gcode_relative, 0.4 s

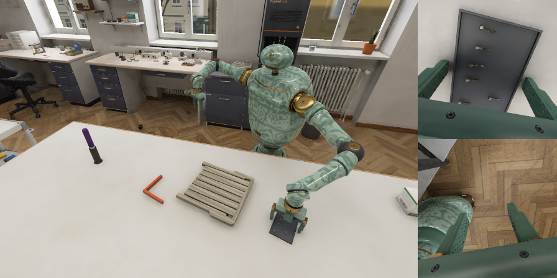R 412 -390 151, 0 0 -100, 17 -98 0, 58. L 445 546 12, 0 0 -100, -50 87 0, 110. Base. Camera 977 821 823, -39 -71 -58, -88 47 0

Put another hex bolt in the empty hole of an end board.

T2 G91 G1 X-0.3 Y-0.8 Z20.0 A0.6 B1.1 C-1.6 S69.8
